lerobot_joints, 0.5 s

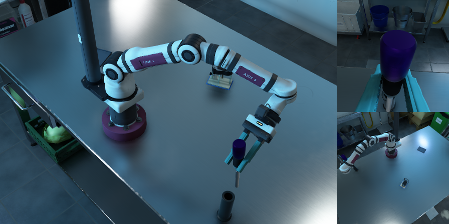R joints 69 53 54 -91 117 -100, -7 -507 257, -83 -4 -55, -1 100 -6, 29. Camera -563 -808 1102, 48 49 -73, 72 -70 1
{"j1.pos": 68.6, "j2.pos": 53.1, "j3.pos": 54.1, "j4.pos": -91.5, "j5.pos": 117.2, "j6.pos": -100.1, "grip.pos": 36}

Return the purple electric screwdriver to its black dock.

{"j1.pos": 70.3, "j2.pos": 56.1, "j3.pos": 58.6, "j4.pos": -93.4, "j5.pos": 109.9, "j6.pos": -96.9, "grip.pos": 0}
